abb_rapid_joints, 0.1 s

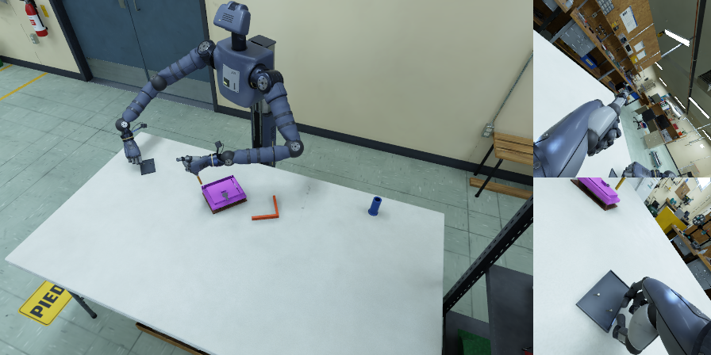R joints 59 34 -78 47 110 -55 -76, 616 -255 786, -2 -5 -100, 32 95 -5, 4, tips 17 33 107, 18 60 108, 6 43 74, -10 40 66, -21 39 60. L joints 18 48 -38 108 38 -2 107, 560 122 1026, 26 -96 5, -96 -26 13, 0, tips 65 -95 80, 22 -32 66, 5 -29 62, -11 -29 62, -28 -38 71. Torso joints 744. Base. Camera 1104 1195 2042, -51 -49 -71, -69 72 0
T_ROB_R: MoveAbsJ [59.1,34.4,-77.6,47.5,110.3,-55.0,-75.6], vmax, fine, tool0;
T_ROB_R: g_MoveTo 3.7;
T_ROB_R: Set_thumb [17.4,33.0,106.5];
T_ROB_R: Set_index [18.5,60.3,108.1];
T_ROB_R: Set_middle [5.9,43.2,73.9];
T_ROB_R: Set_ring [-9.7,40.1,66.1];
T_ROB_R: Set_little [-20.8,38.9,59.6];
T_ROB_L: MoveAbsJ [17.6,48.0,-38.5,107.5,38.3,-2.1,107.2], vmax, fine, tool0;
T_ROB_L: g_MoveTo 0.0;
T_ROB_L: Set_thumb [65.1,-95.4,79.6];
T_ROB_L: Set_index [22.1,-31.9,65.6];
T_ROB_L: Set_middle [5.1,-28.9,62.4];
T_ROB_L: Set_ring [-11.2,-28.7,62.3];
T_ROB_L: Set_little [-27.8,-38.2,71.4];
Set_torso [744.5];
Set_base [0.0,0.0,0.0];

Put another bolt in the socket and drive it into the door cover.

T_ROB_R: MoveAbsJ [58.9,34.5,-77.5,47.5,110.4,-55.1,-76.1], vmax, fine, tool0;
T_ROB_R: g_MoveTo 3.9;
T_ROB_R: Set_thumb [17.5,32.8,106.6];
T_ROB_R: Set_index [18.3,59.6,108.1];
T_ROB_R: Set_middle [5.8,43.2,74.0];
T_ROB_R: Set_ring [-9.7,40.1,66.5];
T_ROB_R: Set_little [-20.6,38.9,59.7];
T_ROB_L: MoveAbsJ [17.6,48.1,-38.4,107.7,38.3,-2.5,107.1], vmax, fine, tool0;
T_ROB_L: Set_thumb [63.4,-96.4,79.7];
T_ROB_L: Set_index [21.8,-35.0,62.1];
T_ROB_L: Set_middle [5.6,-32.9,58.0];
T_ROB_L: Set_ring [-11.4,-30.0,58.0];
T_ROB_L: Set_little [-27.8,-38.3,69.2];
